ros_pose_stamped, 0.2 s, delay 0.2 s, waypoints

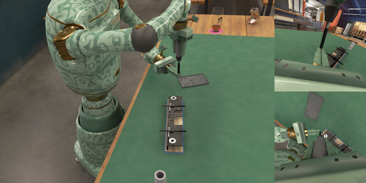R 470 7 254, 0 -1 -100, 86 -51 0, 33. L 463 13 124, 76 -65 -7, -65 -76 1, 1. Base. Camera 616 -1026 856, -26 74 -62, 96 27 -9
right_pose: {position: {x: 0.4699, y: 0.0074, z: 0.2540}, orientation: {x: 0.868, y: 0.497, z: -0.003, w: 0.003}}
right_gripper: {position: 0.0326}
left_pose: {position: {x: 0.4631, y: 0.0134, z: 0.1237}, orientation: {x: 0.686, y: -0.251, z: 0.640, w: 0.238}}
left_gripper: {position: 0.0012}
base: {forward: 0.0000, left: 0.0000, turn_left: 0.000}

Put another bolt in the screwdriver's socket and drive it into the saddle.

right_pose: {position: {x: 0.4696, y: 0.0075, z: 0.2537}, orientation: {x: 0.867, y: 0.498, z: -0.002, w: 0.001}}
right_gripper: {position: 0.0000}
left_gripper: {position: 0.0152}
base: {forward: 0.0003, left: 0.0002, turn_left: 0.000}
